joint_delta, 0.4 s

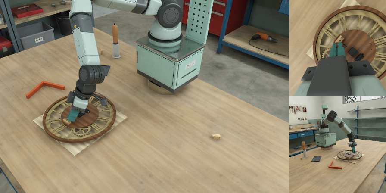R joints 31 68 46 109 -112 54 123, 527 -57 64, 37 -27 -89, -59 -81 0, 6. Camera 889 698 791, -57 -54 -62, -70 71 2

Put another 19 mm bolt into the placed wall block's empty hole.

R499503498498497500502494
